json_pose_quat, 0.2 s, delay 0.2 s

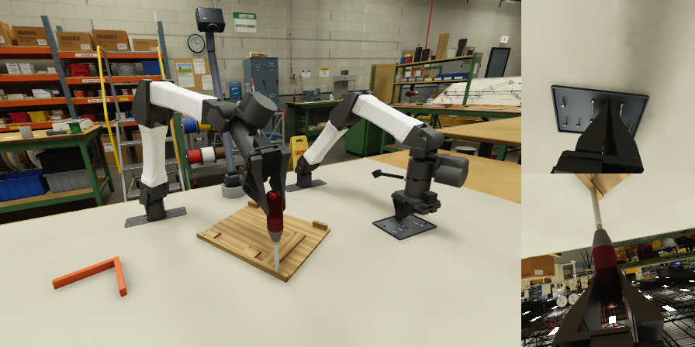R 494 -43 935, 83 9 -56, -10 99 1, 35. L 440 400 775, -1 0 -100, 8 100 0, 1. Camera 891 -222 1161, -88 34 -33, 38 93 -5
{"right": {"position": [0.494, -0.043, 0.935], "rotation": [0.470, -0.041, 0.881, 0.029], "gripper": 0.035}, "left": {"position": [0.440, 0.400, 0.775], "rotation": [0.003, -0.042, -0.999, -0.001], "gripper": 0.001}}

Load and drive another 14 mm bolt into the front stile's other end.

{"right": {"position": [0.496, -0.045, 0.935], "rotation": [0.464, -0.039, 0.884, 0.037], "gripper": 0.025}, "left": {"rotation": [0.002, -0.042, -0.999, -0.001], "gripper": 0.000}}
